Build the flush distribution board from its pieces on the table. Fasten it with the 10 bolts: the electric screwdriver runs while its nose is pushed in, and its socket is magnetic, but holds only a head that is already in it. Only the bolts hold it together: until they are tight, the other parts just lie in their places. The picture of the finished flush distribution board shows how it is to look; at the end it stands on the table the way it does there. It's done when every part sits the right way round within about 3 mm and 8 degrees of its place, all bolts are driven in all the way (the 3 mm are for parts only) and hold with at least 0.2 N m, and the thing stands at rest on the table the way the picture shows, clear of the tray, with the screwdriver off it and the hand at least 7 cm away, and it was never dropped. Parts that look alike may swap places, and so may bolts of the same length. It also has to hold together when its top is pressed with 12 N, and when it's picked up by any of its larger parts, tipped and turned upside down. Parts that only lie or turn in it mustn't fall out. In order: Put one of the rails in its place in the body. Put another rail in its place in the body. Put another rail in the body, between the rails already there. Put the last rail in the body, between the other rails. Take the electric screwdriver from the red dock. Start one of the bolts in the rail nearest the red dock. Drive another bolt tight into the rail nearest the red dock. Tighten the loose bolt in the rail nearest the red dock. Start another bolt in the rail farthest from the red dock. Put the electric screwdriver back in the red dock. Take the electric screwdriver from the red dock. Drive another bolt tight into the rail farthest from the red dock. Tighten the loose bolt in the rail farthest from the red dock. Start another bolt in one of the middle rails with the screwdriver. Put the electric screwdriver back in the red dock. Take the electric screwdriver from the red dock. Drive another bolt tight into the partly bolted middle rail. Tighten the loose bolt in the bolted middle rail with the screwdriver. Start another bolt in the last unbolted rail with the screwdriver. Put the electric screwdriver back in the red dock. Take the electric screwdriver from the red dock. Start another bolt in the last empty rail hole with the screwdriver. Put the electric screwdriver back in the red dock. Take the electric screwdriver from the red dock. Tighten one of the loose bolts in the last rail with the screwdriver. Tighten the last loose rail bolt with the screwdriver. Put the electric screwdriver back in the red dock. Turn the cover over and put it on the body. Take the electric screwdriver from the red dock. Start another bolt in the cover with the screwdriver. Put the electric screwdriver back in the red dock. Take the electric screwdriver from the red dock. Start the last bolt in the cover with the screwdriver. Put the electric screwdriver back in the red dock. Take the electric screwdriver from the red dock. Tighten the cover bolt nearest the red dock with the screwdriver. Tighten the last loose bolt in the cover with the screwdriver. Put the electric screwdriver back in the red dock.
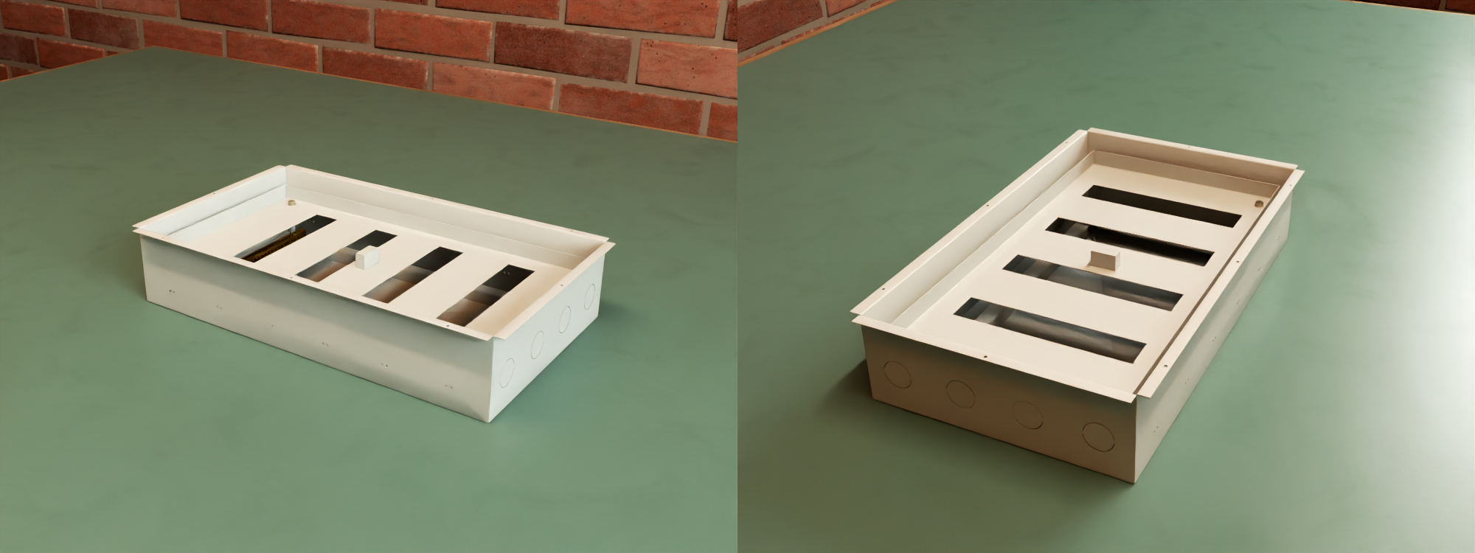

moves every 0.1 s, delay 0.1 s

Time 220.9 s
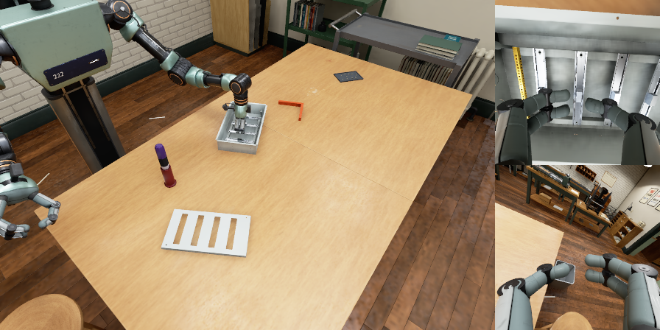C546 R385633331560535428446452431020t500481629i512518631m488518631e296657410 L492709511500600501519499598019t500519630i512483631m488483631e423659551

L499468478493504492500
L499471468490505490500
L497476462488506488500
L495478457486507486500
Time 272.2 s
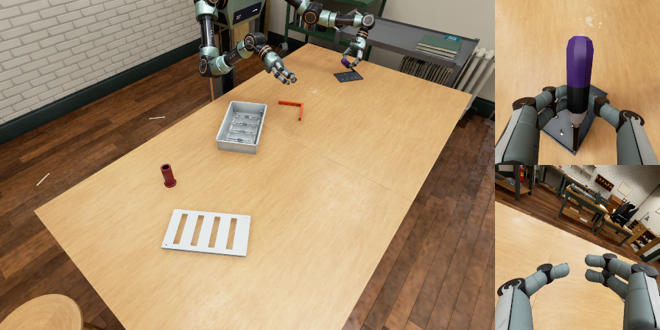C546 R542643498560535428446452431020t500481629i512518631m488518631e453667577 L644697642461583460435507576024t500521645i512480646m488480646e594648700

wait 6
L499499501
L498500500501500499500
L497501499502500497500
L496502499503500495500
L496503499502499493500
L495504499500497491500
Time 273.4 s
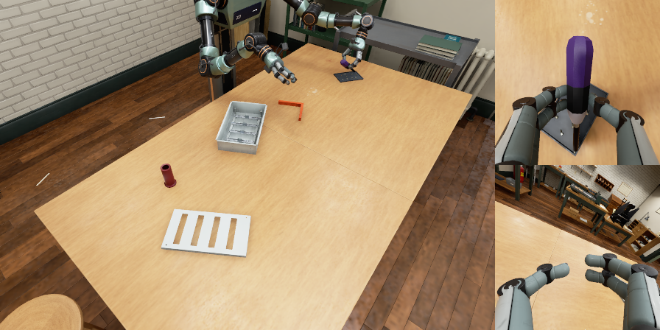C546 R542643498560535428446452431020t500481629i512518631m488518631e453667577 L644699641464585462435507576024t500521645i512480646m488480646e592650700

L495504499497494490500
L496503500494493489500
L497501502492493489500
L497501503491493490500
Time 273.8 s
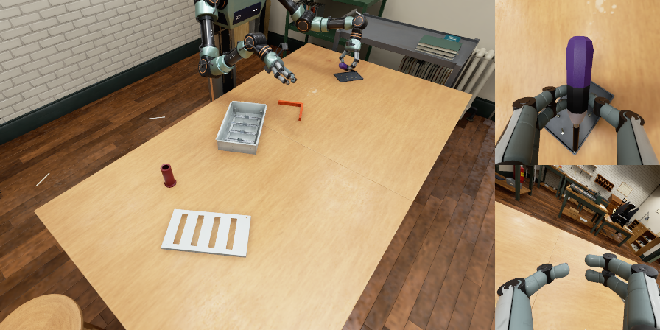C546 R542643498560535428446452431020t500481629i512518631m488518631e453667577 L642701640481588457431520570024t500521645i512480646m488480646e585662706

L498500503490493491500
L499499502489493492500
L499499502489493492500
L498500503489493491500
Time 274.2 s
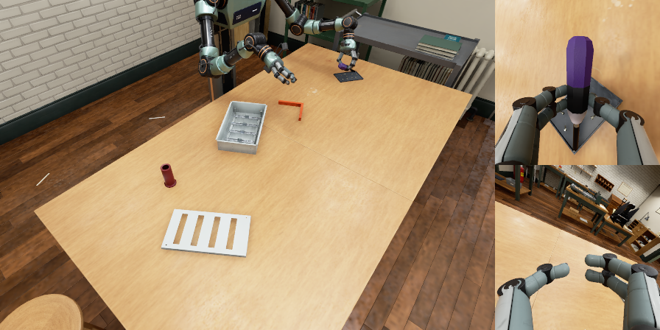C546 R542643498560535428446452431020t500481629i512518631m488518631e453667577 L642701640498582443428539558024t500521645i512480646m488480646e578671718

L498500503489493491500
L498500502489493491500
L499500502490493491500
L498500502489492492500
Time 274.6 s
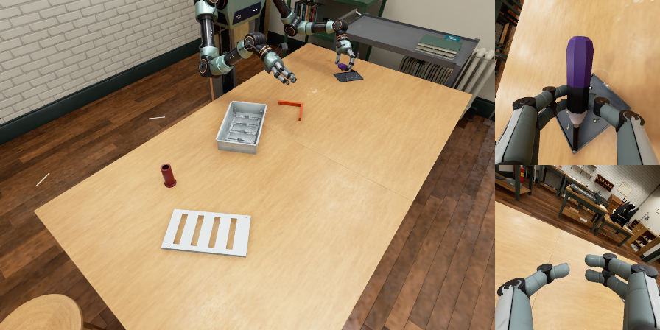C546 R542643498560535428446452431020t500481629i512518631m488518631e453667577 L642702640515571431429556543024t500521645i512480646m488480646e571676729

L498500502489492492500
L498500502489493491500
L499500502490493491500
L499501501490493491500
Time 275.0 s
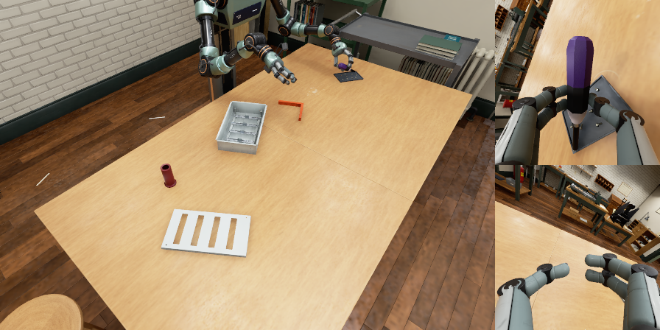C546 R542643498560535428446452431020t500481629i512518631m488518631e453667577 L641702641531556424433570525024t500521645i512480646m488480646e562679737

L499501501490493491500
L498501502489492491500
L498500502489492491500
L499500501490493491500
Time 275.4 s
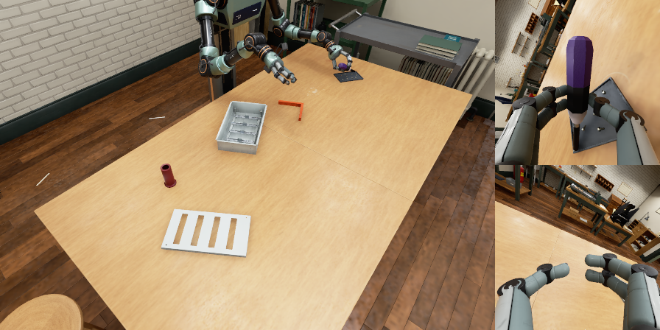C546 R542643498560535428446452431020t500481629i512518631m488518631e454667578 L641702641546539421441581506024t500521645i512480646m488480646e554682739

L499501501490494492500
L499501501491494493500
L500500501494495495500
hold
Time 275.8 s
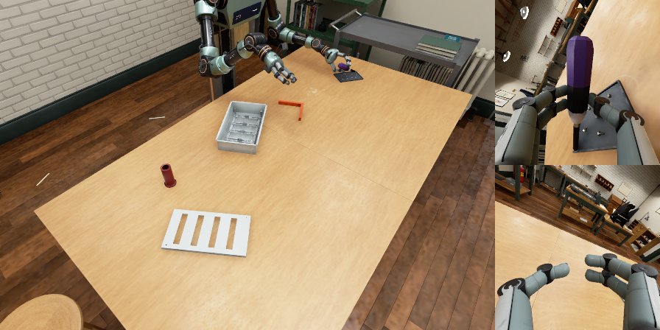C546 R542643498560535428446452431020t500481629i512518631m488518631e454667578 L641702641558521421452587488024t500521645i512480646m488480646e546685738

hold
hold
hold
hold
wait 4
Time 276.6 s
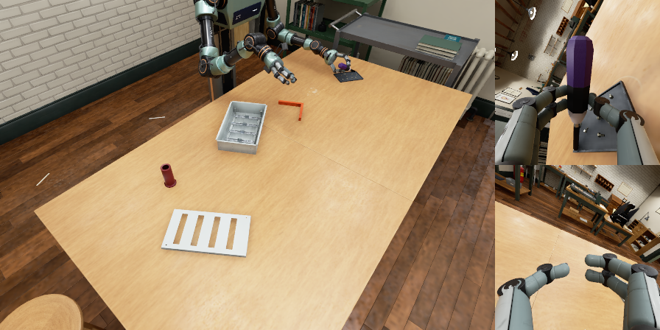C546 R542643498560535428446452431020t500481629i512518631m488518631e454667578 L641702641560518422454587485024t500521645i512480646m488480646e545686737

hold
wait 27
L500499501501501501500
L500499500503502502500
L501498500506504504500
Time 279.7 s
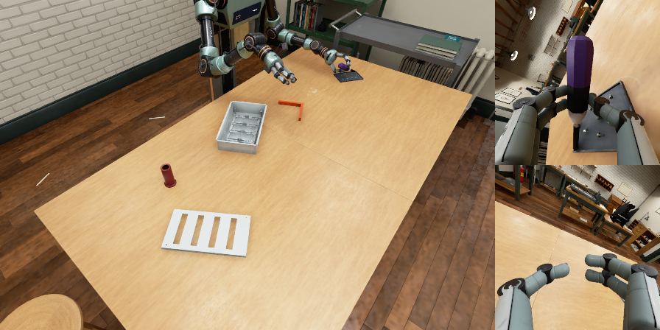C546 R542643498560535428446452431020t500481629i512518631m488518631e454667578 L641702641560519422453587485024t500521645i512480646m488480646e545685737

L501497501509507507500
L501496501510508509500
L501496501510507509500
L501496501511507509500
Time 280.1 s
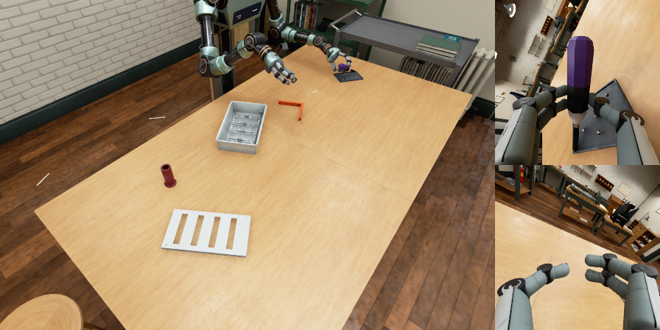C546 R542643498560535428446452431020t500481629i512518631m488518631e454667578 L641702640550533420445583500024t500521645i512480646m488480646e551684739

L501497501511507509500
L501496501510508508500
L501497501510508508500
L501496500511508509500
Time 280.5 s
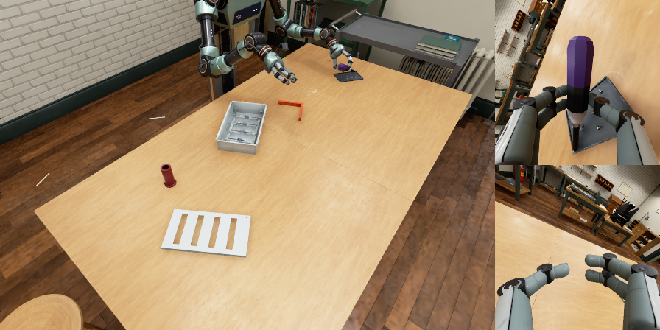C546 R542643498560535428446452431020t500481629i512518631m488518631e454667578 L641702640536551422436574519024t500521645i512480646m488480646e560680738

L501496500511507508500
L501496500510507508500
L501497500510507508500
L501497500510507508500
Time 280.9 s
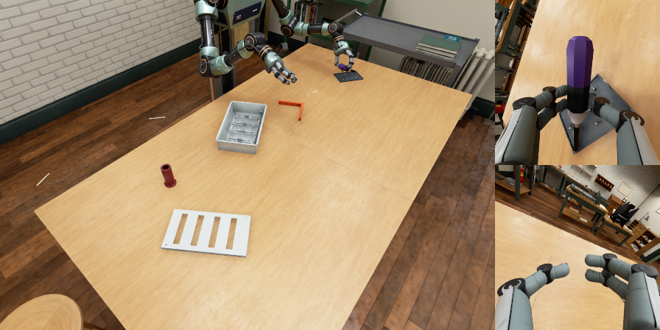C546 R542643498560535428446452431020t500481629i512518631m488518631e454667578 L642702640520567429430561538024t500521645i512480646m488480646e568677731

L501497500510507508500
L501497500510508508500
L501497500510508508500
L501497500510507508500
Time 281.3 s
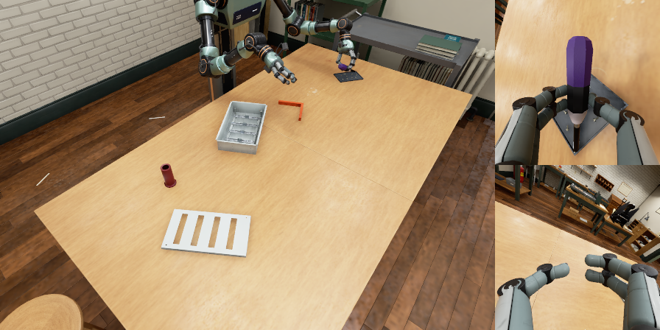C546 R542643498560535428446452431020t500481629i512518631m488518631e453667578 L642702640503579439429545554024t500521645i512480646m488481646e576672721

L501497500511507508500
L501497500511507509500
L501497500510507509500
L501498500510508508500
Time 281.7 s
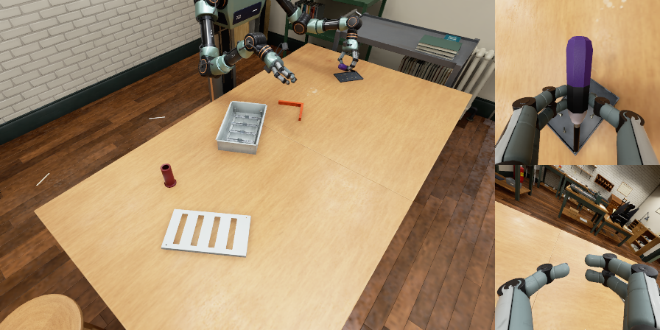C546 R542643498560535428446452431020t500481629i512518631m488518631e453667578 L642701640486587453431525568024t500521645i512480646m488481646e583665709

L501498500510508507500
L501498499510507507500
L500497499508505506500
L499497500504503503500
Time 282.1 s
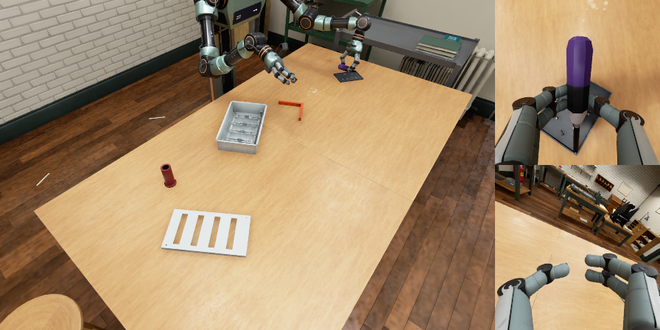C546 R542643498560535428446452431020t500481629i512518631m488518631e453667577 L643702640471590469437506578024t500521645i512480646m488480646e589653697

Lt500476490
hold
hold
hold
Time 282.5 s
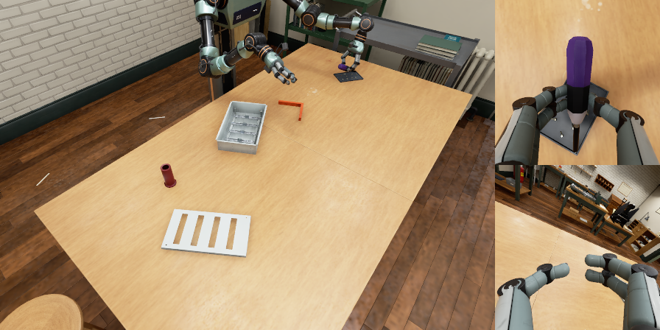C546 R542643498560535428446452431020t500481629i512518631m488518631e453667577 L643701640467591473439501580024t500521645i512480646m488480646e591649694

hold
hold
hold
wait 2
Lm500517494
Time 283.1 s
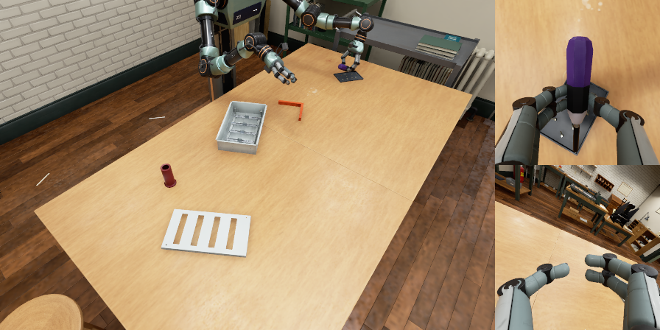C546 R542643498560535428446452431020t500481629i512518631m488518631e453667577 L643702640467591473439502579024t500521645i512480646m488480646e591649694

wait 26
L499497501
L498497500
L497496498
L495495496
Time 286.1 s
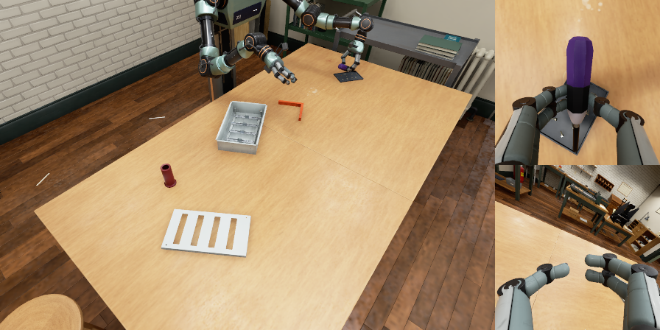C546 R542643498560535428446452431020t500481629i512518631m488518631e453667577 L643701639468591473439502579024t500521645i512480646m488480646e591649694

L493493494500500501500
L491492491499500501500
L491492491499500501500
L492493493499501501500
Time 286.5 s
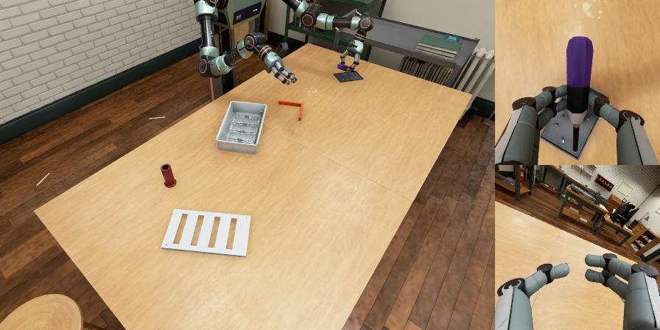C546 R542643498560535428446452431020t500481629i512518631m488518631e453667577 L640699636467590473439501579024t500521645i512480646m488480646e590650693

L495495496
L498497499
hold
hold
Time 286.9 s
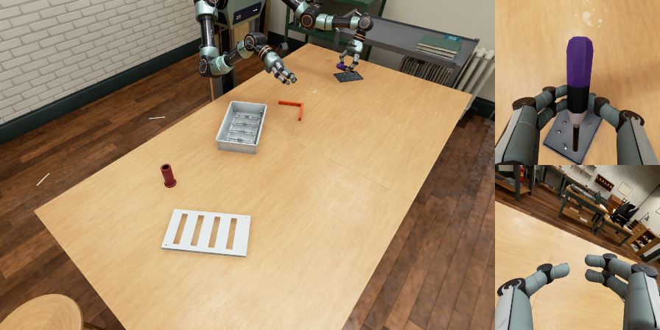C546 R542643498560535428446452431020t500481629i512518631m488518631e453667577 L638698634466590473440501580024t500521645i512480646m488480646e589650692

hold
hold
hold
hold
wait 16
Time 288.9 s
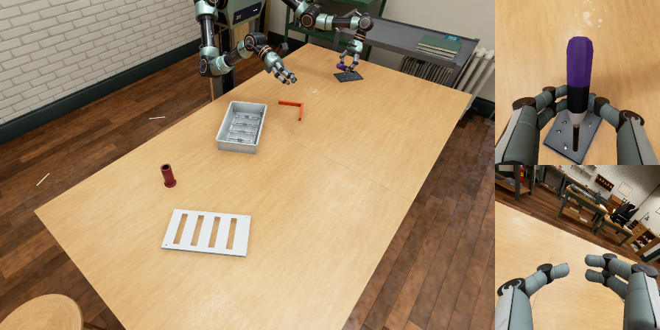C546 R542643498560535428446452431020t500481629i512518631m488518631e453667577 L638698634466590472440501580024t500521645i512480646m488480646e589650692

hold
hold
hold
hold
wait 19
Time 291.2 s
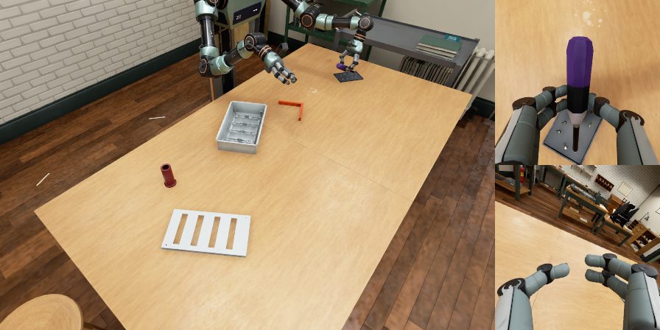C546 R542643498560535428446452431020t500481629i512518631m488518631e453667577 L638698634466590472440501580024t500521645i512480646m488480646e589650692

hold
hold
hold
Li500517494
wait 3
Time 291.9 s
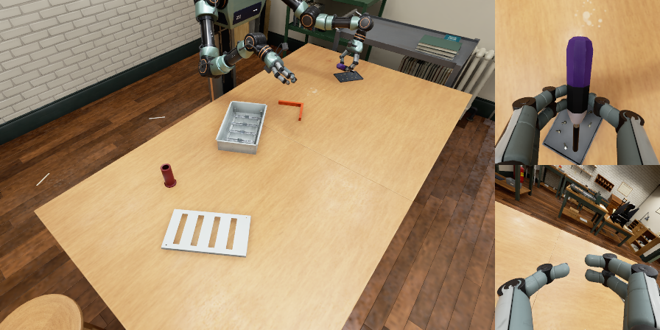C546 R542643498560535428446452431020t500481629i512518631m488518631e453667577 L638698634466590472440501580024t500521645i512480646m488480646e589650692

hold
hold
hold
hold
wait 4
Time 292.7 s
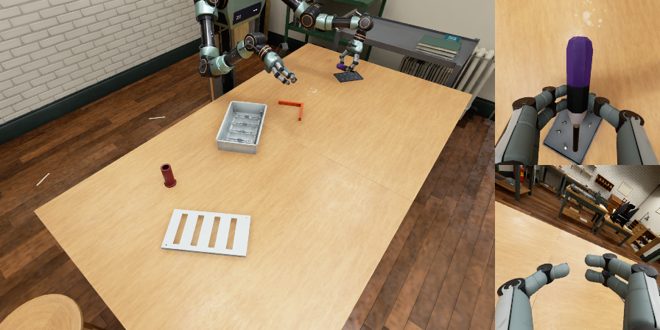C546 R542643498560535428446452431020t500481629i512518631m488518631e453667577 L638698634466590472440501580024t500521645i512480646m488480646e589650692

hold
hold
hold
hold
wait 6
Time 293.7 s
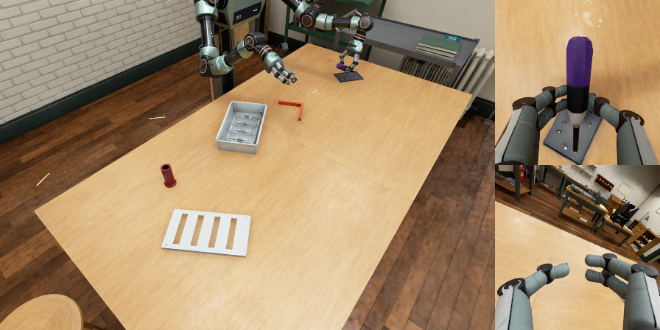C546 R542643498560535428446452431020t500481629i512518631m488518631e453667577 L638698634466590472440501580024t500521645i512480646m488480646e589650692

hold
hold
hold
hold
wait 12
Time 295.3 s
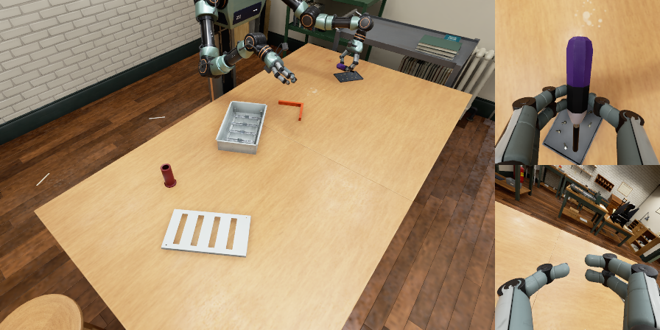C546 R542643498560535428446452431020t500481629i512518631m488518631e453667577 L638698634466590472440501580024t500521645i512480646m488480646e589650692

hold
hold
hold
hold
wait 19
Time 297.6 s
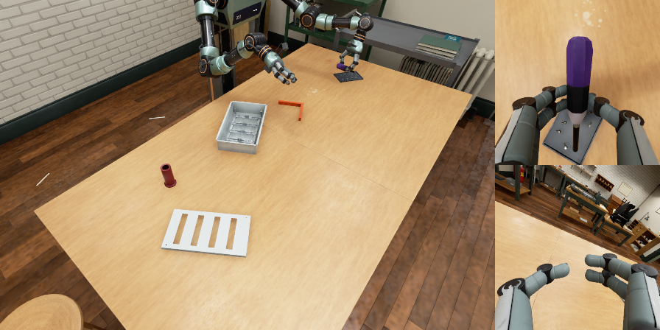C546 R542643498560535428446452431020t500481629i512518631m488518631e453667577 L638698634466590472440501580024t500521645i512480646m488480646e589650692

hold
hold
hold
hold
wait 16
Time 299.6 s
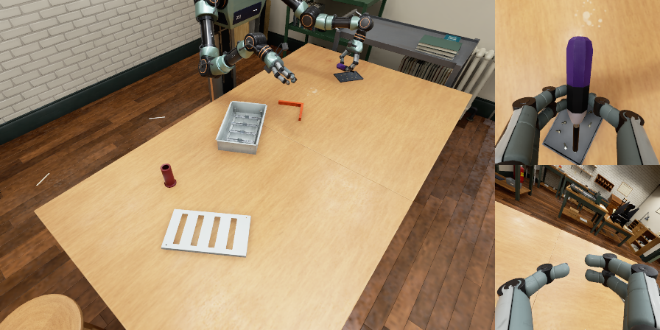C546 R542643498560535428446452431020t500481629i512518631m488518631e453667577 L638698634466590472440501580024t500521645i512480646m488480646e589650692

hold
hold
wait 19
Li500518494
hold
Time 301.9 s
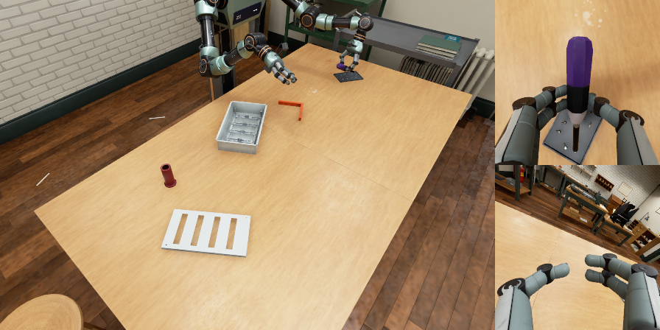C546 R542643498560535428446452431020t500481629i512518631m488518631e453667577 L638698634466590472440501580024t500521645i512480646m488480646e589650692

Li500518493
hold
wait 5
L499497501
L499495501
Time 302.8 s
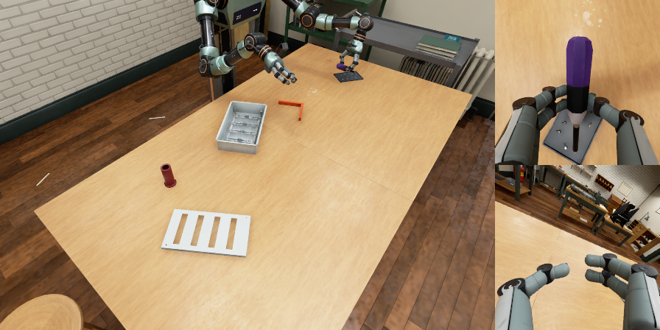C546 R542643498560535428446452431020t500481629i512518631m488518631e453667577 L638698634466590472440501580024t500521645i512480646m488480646e589650692

L500491500500499500500
L501486501
L501482503500498501500
L499481503
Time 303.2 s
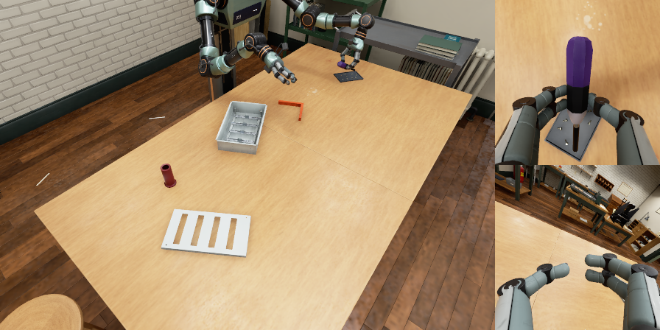C546 R542643498560535428446452431020t500481629i512518631m488518631e453667577 L639694634466590472439501579024t500521645i512480646m488480646e590649692

L498481502500500500500
L497487501
L498491500500502499500
L498495500
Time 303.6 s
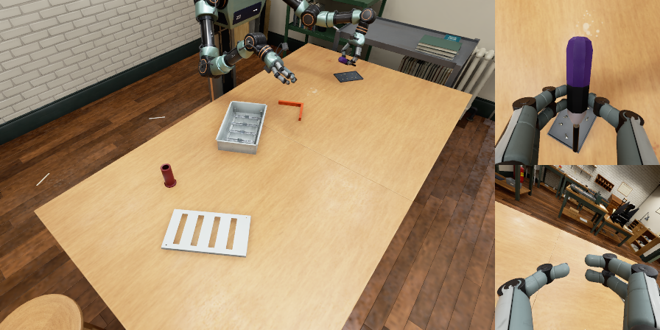C546 R542643498560535428446452431020t500481629i512518631m488518631e453667577 L638688634466590472439501579024t500521645i512480646m488480646e590648692

L498497500
L498498501499500500500
hold
hold
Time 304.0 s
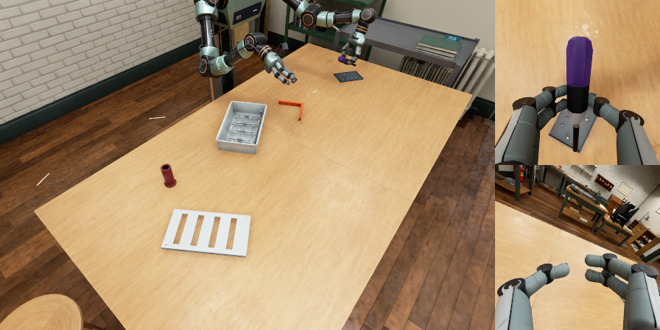C546 R542643498560535428446452431020t500481629i512518631m488518631e453667577 L638688634466590472440502580024t500521645i512480646m488480646e590648692

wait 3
L499498501
hold
B500497500
B500491500
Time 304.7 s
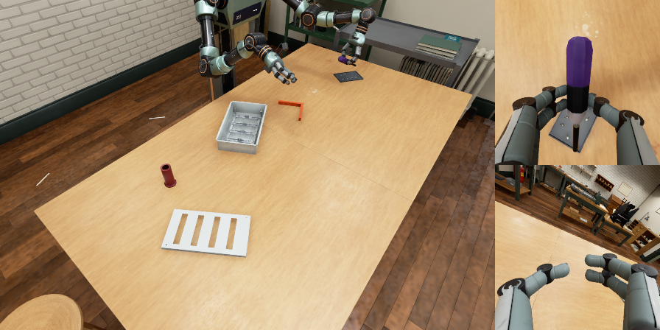C546 R542643498560535428446452431020t500481629i512518631m488518631e453667577 L638688634466590472440502580024t500521645i512480646m488480646e590649692

B500484500
B500476500
B500469500
B501463500
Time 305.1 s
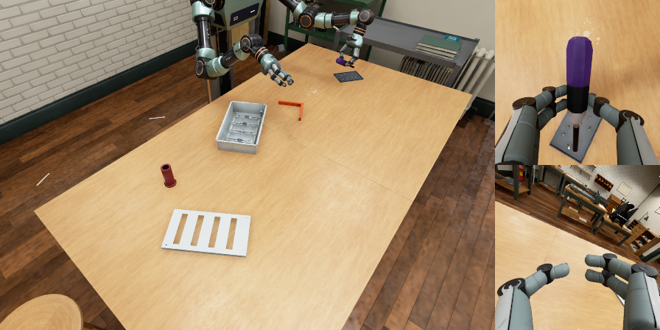C546 R537643492560535428446452431020t500481629i512518631m488518631e449667573 L633688628465590472440502580024t500521645i512480646m488480646e586649687

B501457499
B500451499
B500446500
Li500519493 B501441500
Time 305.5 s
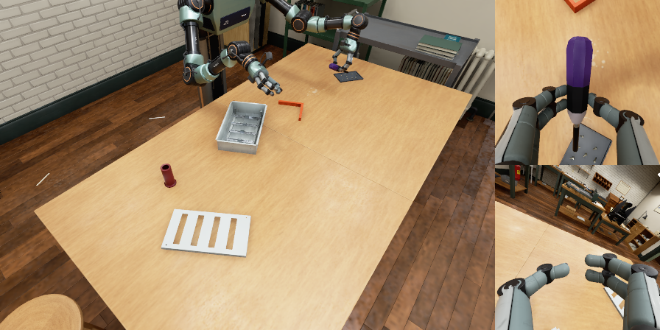C546 R524643477560535428446452431020t500481629i512518631m488518631e437667558 L620688612465590472440502580024t500521645i512480646m488480646e574649672

B501438500
B501434499
B501431499
B501430500
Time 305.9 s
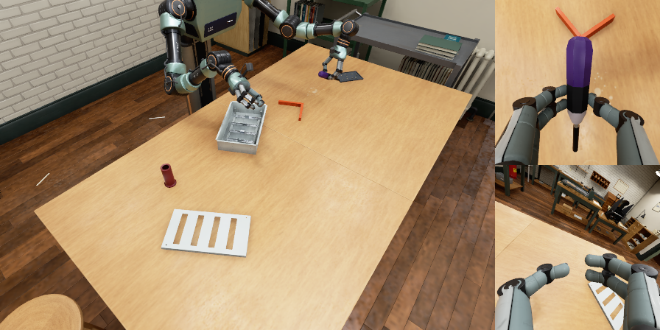C546 R506643455560535428446452431020t500481629i512518631m488518631e419667537 L602688591465590472440502580024t500521645i512480646m488480646e556649651

B500429500
B500429499
B501429499
B501432499
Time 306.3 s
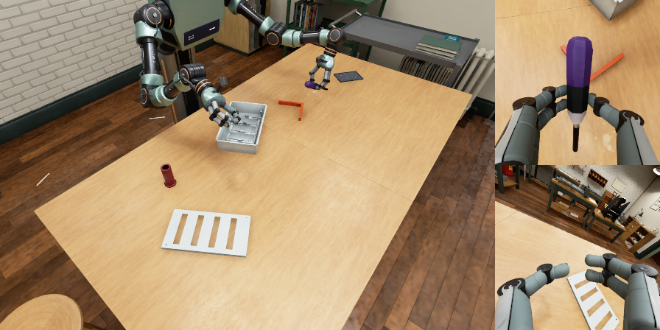C546 R484643431560535428446452431020t500481629i512518631m488518631e398667514 L581688566465590472440502580024t500521645i512480646m488480646e536649627

B501434500
B501437500
B501441500
B500444499
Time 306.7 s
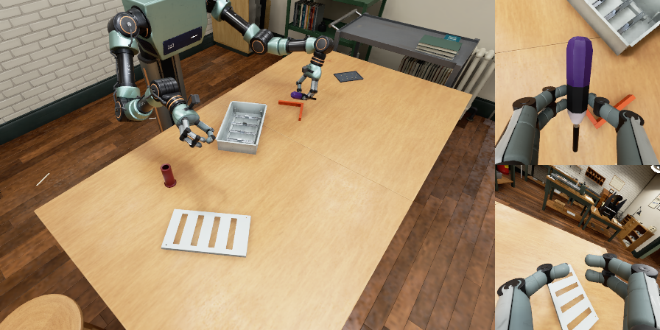C546 R466643409560535428446452431020t500481629i512518631m488518631e379667491 L562688544466590472440502580024t500521645i512480646m488480646e517649605

B500448499
B500455500
B501460500
B501466500
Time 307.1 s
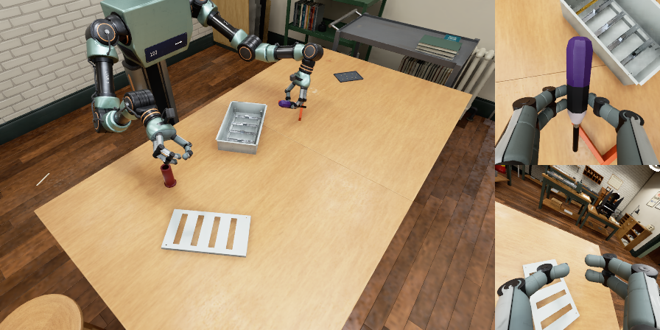C546 R451643392560535428445452431020t500481629i512518631m488518631e364667474 L547688527466590473440502580024t500521645i512480646m488480646e502649588

B500475500
B500481500
B500488500
hold
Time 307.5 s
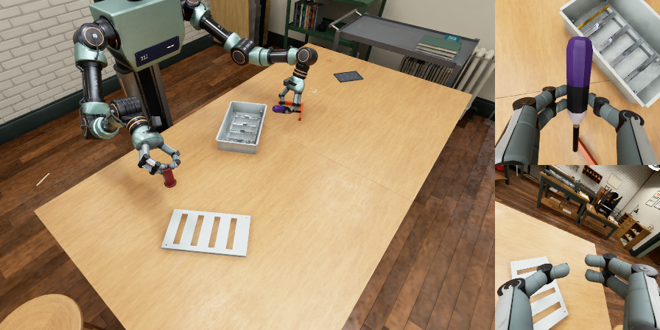C546 R444643384560535428445452431020t500481629i512518631m488518631e356667465 L541688519466590472440502580024t500521645i512480646m488480646e494649578

hold
hold
hold
hold
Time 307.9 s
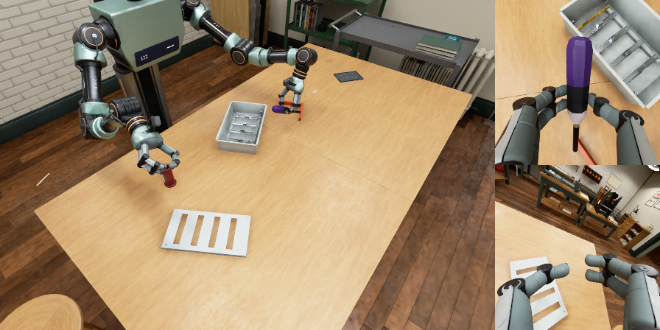C546 R444643384559535428446452431020t500481629i512518631m488518631e356667464 L541688519465590472440502580024t500521645i512480646m488480646e493649577

hold
hold
hold
Lt500477490
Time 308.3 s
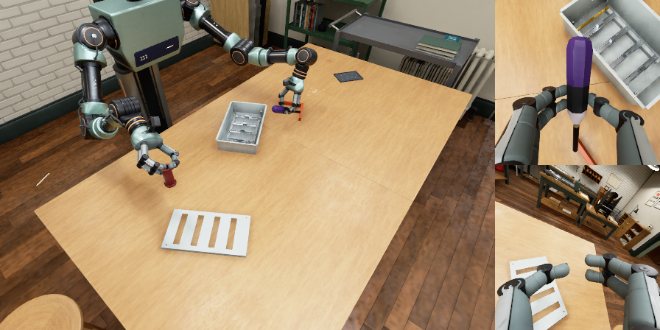C546 R444643384559535428445452431020t500481629i512518631m488518631e356667464 L541688519465590472440502580024t500521645i512480646m488480646e493649577

hold
hold
hold
hold
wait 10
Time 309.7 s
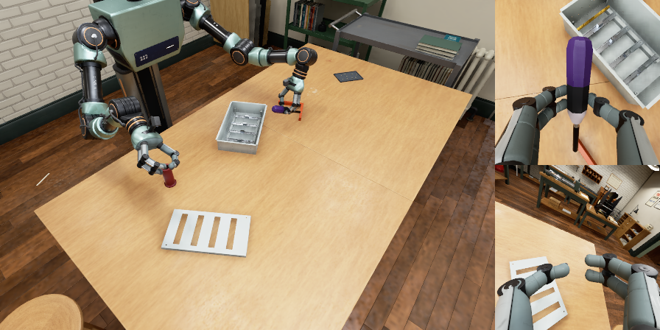C546 R444643384559535428445452431020t500481629i512518631m488518631e356667464 L541688519465590472440502580024t500521645i512480646m488480646e493649577

hold
hold
hold
hold
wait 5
